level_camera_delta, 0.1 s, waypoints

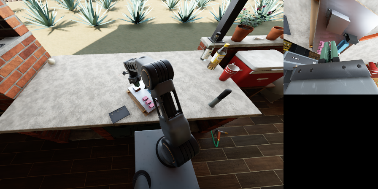R -38 582 521, 21 97 -9, 37 1 93, 6. Base. Head -4 54. Camera 716, 0 81 59, 100 0 0

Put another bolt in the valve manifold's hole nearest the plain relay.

R518503525502463510494 B500500500 E499500
